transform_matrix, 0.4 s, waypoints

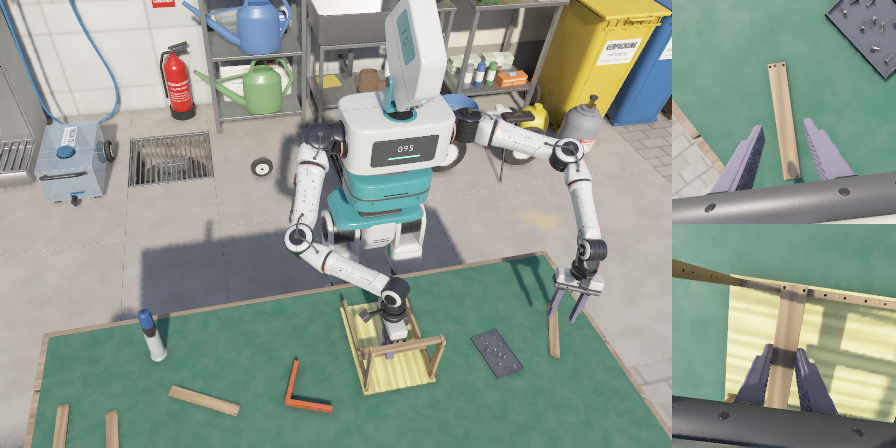R 543 -134 59, 6 1 -100, -100 3 -6, 30. L 557 428 80, 15 -9 -98, -47 -88 1, 54. Base. Camera 1283 -536 1395, -68 20 -71, 24 97 4
right matrix: -0.031 -0.997 0.064 0.543 -0.999 0.031 0.013 -0.134 -0.015 -0.064 -0.998 0.059; gripper: 0.030
left matrix: 0.868 -0.472 0.153 0.557 -0.464 -0.882 -0.088 0.428 0.176 0.006 -0.984 0.080; gripper: 0.054
base: 0.000 0.000 0.000

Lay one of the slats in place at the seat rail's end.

right matrix: -0.025 -0.997 0.073 0.543 -1.000 0.026 0.010 -0.134 -0.012 -0.073 -0.997 0.054; gripper: 0.025
